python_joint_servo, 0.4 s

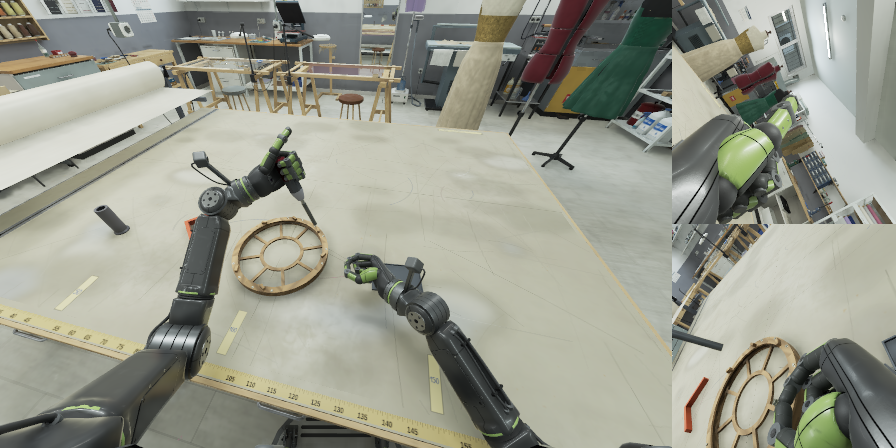R joints -3 19 -23 121 31 -39 82, 434 -17 878, 22 96 -19, 93 -26 -27, 0, tips 19 40 105, 20 53 107, 7 45 63, -10 43 56, -22 42 51. L joints 34 13 -7 88 107 -55 34, 548 67 1118, -24 -92 32, -97 23 -6, 0, tips 65 -95 79, 23 -33 63, 5 -30 62, -11 -29 63, -29 -44 75. Torso joints 394. Base. Head 0 45. Camera 104 1 1365, 70 0 -71, 0 -100 0
right.servo_j([-0.049, 0.338, -0.393, 2.112, 0.548, -0.682, 1.438])
right.gripper.move(0.000)
right.move_thumb(0.019, 0.040, 0.105)
right.move_index(0.020, 0.053, 0.107)
right.move_middle(0.007, 0.045, 0.063)
right.move_ring(-0.010, 0.043, 0.056)
right.move_little(-0.022, 0.042, 0.051)
left.servo_j([0.594, 0.235, -0.118, 1.534, 1.872, -0.959, 0.597])
left.gripper.move(0.000)
left.move_thumb(0.065, -0.095, 0.079)
left.move_index(0.023, -0.033, 0.063)
left.move_middle(0.005, -0.030, 0.062)
left.move_ring(-0.011, -0.029, 0.063)
left.move_little(-0.029, -0.044, 0.075)
torso.move(0.394)
base.move(0.000, 0.000, 0.000)
head.move(0.001, 0.787)

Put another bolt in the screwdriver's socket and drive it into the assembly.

right.servo_j([-0.048, 0.340, -0.396, 2.107, 0.556, -0.673, 1.434])
right.move_thumb(0.020, 0.046, 0.102)
right.move_index(0.020, 0.049, 0.104)
right.move_ring(-0.011, 0.043, 0.056)
right.move_little(-0.021, 0.041, 0.051)
left.servo_j([0.709, 0.277, -0.289, 1.648, 1.799, -0.938, 1.004])
left.move_thumb(0.064, -0.096, 0.079)
left.move_index(0.022, -0.036, 0.061)
left.move_middle(0.005, -0.034, 0.057)
left.move_ring(-0.012, -0.033, 0.058)
left.move_little(-0.029, -0.045, 0.074)
